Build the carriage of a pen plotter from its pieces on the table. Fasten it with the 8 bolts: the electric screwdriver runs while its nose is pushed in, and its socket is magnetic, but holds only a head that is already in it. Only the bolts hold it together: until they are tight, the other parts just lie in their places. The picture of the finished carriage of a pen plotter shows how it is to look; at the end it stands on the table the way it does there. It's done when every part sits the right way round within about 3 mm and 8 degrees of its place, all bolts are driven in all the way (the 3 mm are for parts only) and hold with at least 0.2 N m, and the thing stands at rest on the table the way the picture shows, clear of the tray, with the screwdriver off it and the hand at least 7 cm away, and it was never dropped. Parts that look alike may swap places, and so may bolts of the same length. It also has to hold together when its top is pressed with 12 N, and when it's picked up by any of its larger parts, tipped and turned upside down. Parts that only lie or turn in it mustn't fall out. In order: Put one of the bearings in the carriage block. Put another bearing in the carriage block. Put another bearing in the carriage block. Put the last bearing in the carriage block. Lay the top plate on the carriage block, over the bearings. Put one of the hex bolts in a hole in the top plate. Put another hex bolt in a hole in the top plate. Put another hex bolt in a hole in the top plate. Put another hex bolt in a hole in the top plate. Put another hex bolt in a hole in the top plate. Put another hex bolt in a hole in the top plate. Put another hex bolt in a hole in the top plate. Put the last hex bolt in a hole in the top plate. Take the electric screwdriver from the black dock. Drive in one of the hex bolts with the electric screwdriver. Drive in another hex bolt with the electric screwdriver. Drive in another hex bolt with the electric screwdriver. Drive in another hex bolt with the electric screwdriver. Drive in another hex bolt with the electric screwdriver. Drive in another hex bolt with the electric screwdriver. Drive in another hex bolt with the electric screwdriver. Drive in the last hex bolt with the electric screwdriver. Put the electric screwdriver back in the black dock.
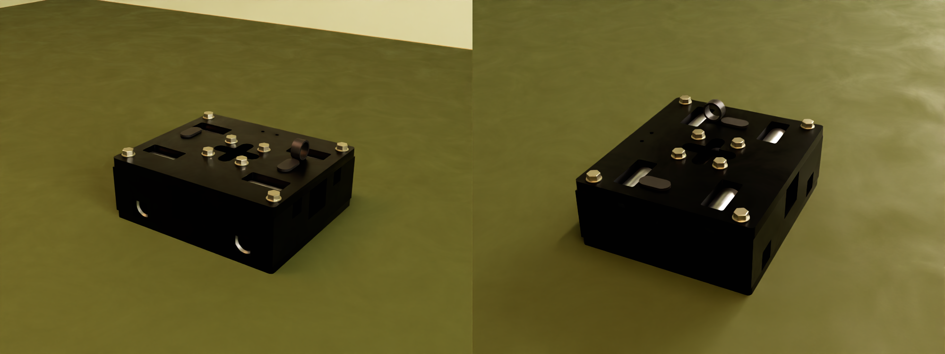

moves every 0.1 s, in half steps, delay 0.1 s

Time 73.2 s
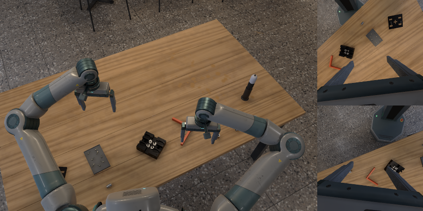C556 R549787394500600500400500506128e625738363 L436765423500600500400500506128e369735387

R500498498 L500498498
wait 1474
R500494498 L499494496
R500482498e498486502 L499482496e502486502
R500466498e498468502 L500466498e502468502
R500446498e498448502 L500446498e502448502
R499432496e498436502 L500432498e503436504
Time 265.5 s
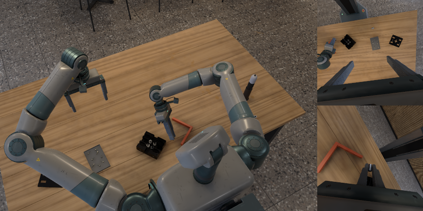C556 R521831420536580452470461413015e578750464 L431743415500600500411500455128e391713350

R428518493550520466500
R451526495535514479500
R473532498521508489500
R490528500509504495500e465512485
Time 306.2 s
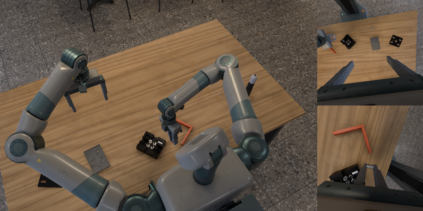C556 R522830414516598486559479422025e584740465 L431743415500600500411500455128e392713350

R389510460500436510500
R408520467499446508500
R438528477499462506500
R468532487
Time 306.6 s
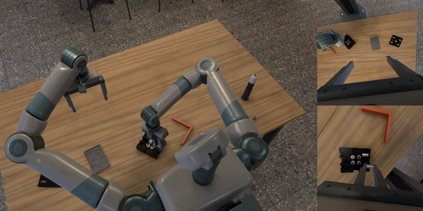C556 R504833408516598491583481448025e562742461 L431743415500600500411500455128e392713350

R487526494500490502500
R498520498
R502512498
hold
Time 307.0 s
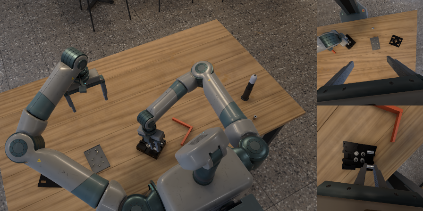C556 R501837407516598492587482454025e556745460 L431743415500600500411500455128e392713350

hold
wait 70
R500502498
R498508498500500502500
R498512498
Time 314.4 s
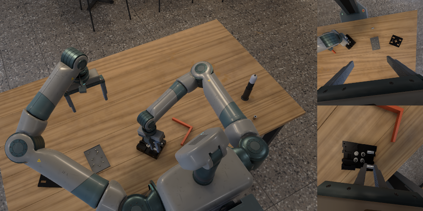C556 R501838407516598492587482453025e556746459 L431743415500600500411500455128e392713350

R498512500
R500508500
R500504500
R500502500500500502500
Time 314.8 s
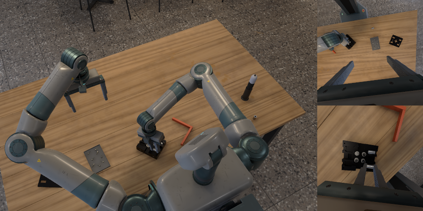C556 R500840407515598492587483453025e556748459 L431743415500600500411500455128e392713350

R500500500503500508500
R502500502508500513500
R502500502511500517500e517490506
R502500502511500519500 Le501502504
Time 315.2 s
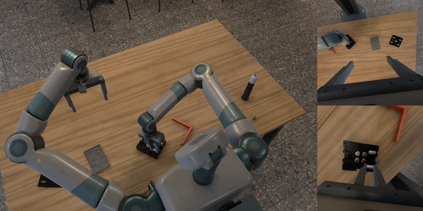C556 R500840407512599494587486453025e557748460 L431743415500600500411500455128e392713350

R500502500509500519500
R500504498507500517500
R500504500
R500506500
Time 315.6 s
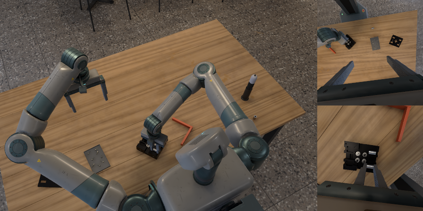C556 R500841407502600499588498453025e560748461 L431743415500600500411500455128e392713350

R500508500
hold
R500504500
hold
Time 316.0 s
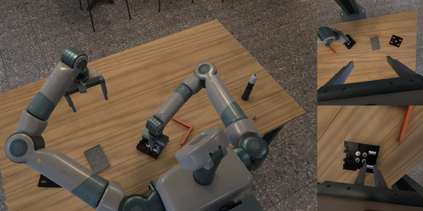C556 R500842407500600499588500453025e561749461 L431743415500600500411500455128e392713350

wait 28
R500498500
hold
hold
hold
hold
hold
hold
hold
hold
hold
hold
hold
hold
hold
hold
hold
hold
hold
hold
hold
hold
hold
hold
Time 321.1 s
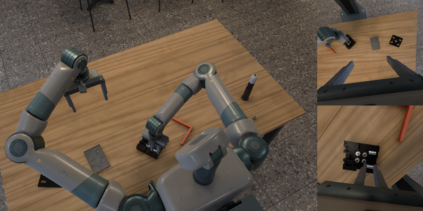C556 R500842407500600500588500453025e561749461 L431743415500600500411500455128e392713350

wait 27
R500498500502500500515
R500498500502500500506
hold
hold
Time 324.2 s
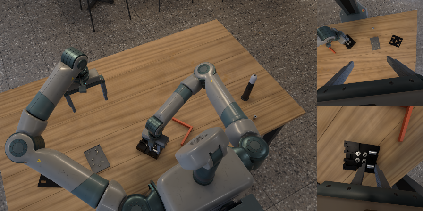C556 R500842407500600500588500453031e560749461 L431743415500600500411500455128e392713350

hold
hold
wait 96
R502494500 L503502495500500500491
R502488500 L507510491e497500494
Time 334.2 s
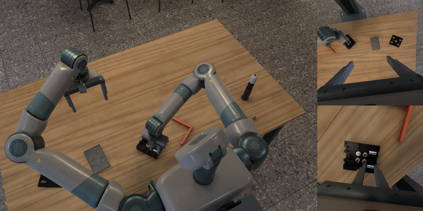C556 R500842407500600500588500453031e560749461 L431743415500600500411500455125e392713350

R507474503500498502500e509476503 L509528480496498499470e491500481
R513460506500496502500 L511552464493496495500e484496464
R529450516500492500500 L512578448491496493466e478496447
R545446532500486500500 L513598435489496492500e472506437
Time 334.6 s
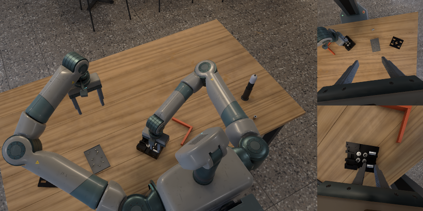C556 R501837408500600500589501455031e562744461 L432750410502600497411500454059e390712344

R566446549500478500500 L513610427486494490483
R584450562500472500500 L513614425486494490500
R596452571500468500500 L515616425484494488500e471558456
R600454576500468498500 L517614425484494490500
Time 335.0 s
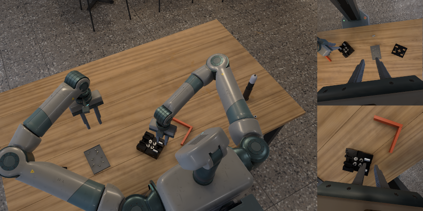C556 R511830416499600501594501465031e573738464 L433766400506599491413501452042e386716337

R600454576500468498500 L517614425484494490500
R600454576500466498500 L517616427484494490500
R602456576500466500500 L514618429486494490500
R605460577500466500500 L514620431487494492500e484562464
